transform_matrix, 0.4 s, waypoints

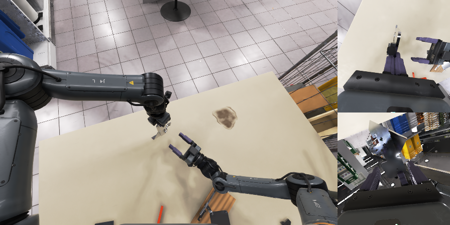R 340 -40 162, 65 76 0, -74 63 23, 75. L 411 40 252, -6 -4 -100, -65 -76 7, 5. Base. Head 0 69. Camera 216 0 893, 36 0 -93, 0 -100 0
right matrix: -0.172 -0.744 0.646 0.340 0.150 0.628 0.764 -0.040 -0.974 0.228 0.003 0.162; gripper: 0.075
left matrix: 0.762 -0.645 -0.056 0.411 -0.648 -0.761 -0.043 0.040 -0.015 0.069 -0.997 0.252; gripper: 0.005
base: 0.000 0.000 0.000
head: 0.001 1.201

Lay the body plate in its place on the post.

right matrix: -0.145 -0.750 0.645 0.341 0.119 0.635 0.764 -0.040 -0.982 0.187 -0.003 0.162
left matrix: 0.935 -0.349 -0.055 0.411 -0.352 -0.935 -0.046 0.040 -0.036 0.062 -0.997 0.255; gripper: 0.000
base: 0.000 -0.001 -0.001
head: 0.002 1.201
